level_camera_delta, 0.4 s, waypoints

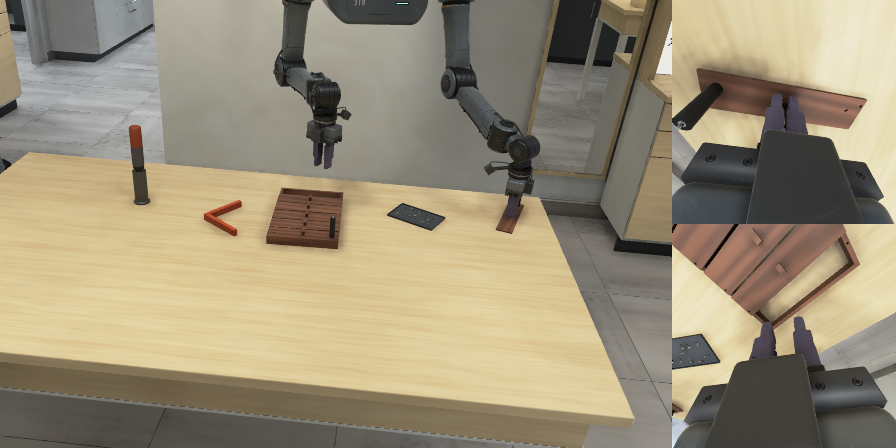R 4 762 1767, 0 100 0, -83 0 55, 25. L 581 872 1720, 1 100 3, -41 3 -91, 7. Base. Camera 893, 3 48 88, 100 -6 0

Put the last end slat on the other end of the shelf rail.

L500395499500500500493 B500500500
